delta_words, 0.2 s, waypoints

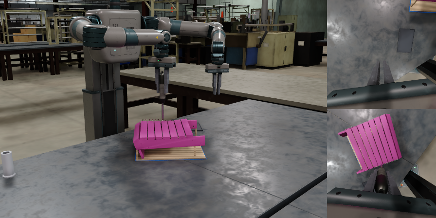R -9 328 1670, 0 100 0, -90 0 43, 30. L 305 402 1975, 0 100 0, -97 0 -24, 12. Base. Camera 582, 0 24 97, 100 1 0

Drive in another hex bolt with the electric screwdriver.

R right 1 down 4 near 1 tipaway 0 close 30 L right 0 B500500500
